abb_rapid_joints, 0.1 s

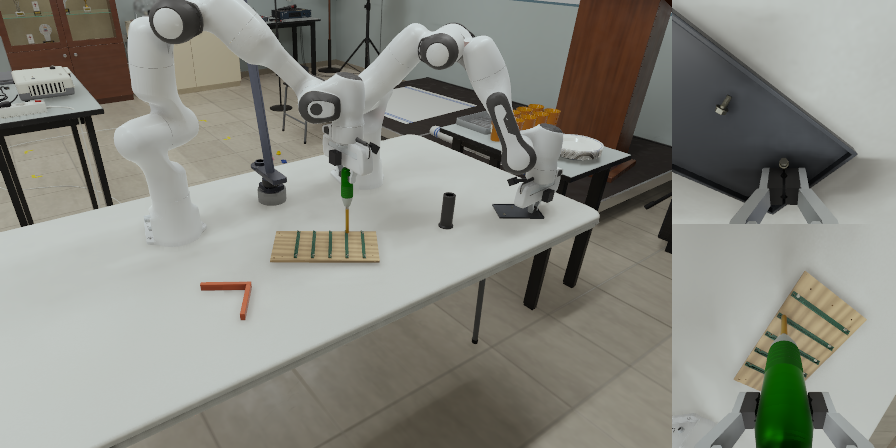R joints 26 7 30 130 -6 45 -30, 360 69 209, 1 -2 -100, 100 0 1, 36. L joints -23 41 -9 111 13 29 -37, 570 692 16, 0 0 -100, -8 100 0, 2. Camera 1429 -676 786, -73 48 -49, 55 83 0
T_ROB_R: MoveAbsJ [25.8,7.0,29.7,130.3,-6.5,45.0,-30.0], vmax, fine, tool0;
T_ROB_R: g_MoveTo 36.0;
T_ROB_L: MoveAbsJ [-23.3,40.7,-9.3,111.5,12.7,28.8,-37.1], vmax, fine, tool0;
T_ROB_L: g_MoveTo 2.1;

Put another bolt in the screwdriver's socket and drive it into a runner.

T_ROB_R: MoveAbsJ [25.8,7.4,29.6,130.4,-6.8,44.9,-29.6], vmax, fine, tool0;
T_ROB_R: g_MoveTo 0.4;
T_ROB_L: g_MoveTo 4.3;
